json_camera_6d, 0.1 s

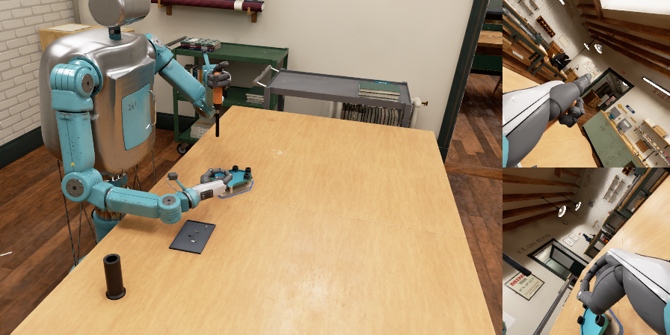R -99 7 1405, 20 -60 78, 98 13 -15, 0, tips 19 41 106, 19 53 107, 6 45 63. L -135 -249 1259, -50 29 -82, -87 -22 45, 0, tips 66 -94 79, 22 -36 64, 5 -34 62. Base. Camera 783, 4 -89 -45
{"right": {"position": [-0.099, 0.007, 1.405], "rotation": [0.008, -0.794, -0.608, 0.981, 0.125, -0.150], "gripper": 0.000, "thumb": [0.019, 0.041, 0.106], "index": [0.019, 0.053, 0.107], "middle": [0.006, 0.045, 0.063]}, "left": {"position": [-0.135, -0.249, 1.259], "rotation": [0.047, -0.930, -0.364, -0.867, -0.219, 0.448], "gripper": 0.000, "thumb": [0.066, -0.094, 0.079], "index": [0.022, -0.036, 0.064], "middle": [0.005, -0.034, 0.062]}, "base": [0.000, 0.000, 0.000]}

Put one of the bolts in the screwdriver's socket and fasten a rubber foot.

{"right": {"position": [-0.099, 0.007, 1.405], "rotation": [0.008, -0.794, -0.608, 0.981, 0.125, -0.150], "gripper": 0.000, "thumb": [0.019, 0.046, 0.103], "index": [0.020, 0.049, 0.105], "middle": [0.006, 0.045, 0.063]}, "left": {"position": [-0.131, -0.222, 1.250], "rotation": [0.049, -0.932, -0.359, -0.865, -0.220, 0.451], "gripper": 0.000, "thumb": [0.064, -0.095, 0.079], "index": [0.022, -0.040, 0.059], "middle": [0.005, -0.039, 0.054]}, "base": [0.000, 0.000, 0.000]}
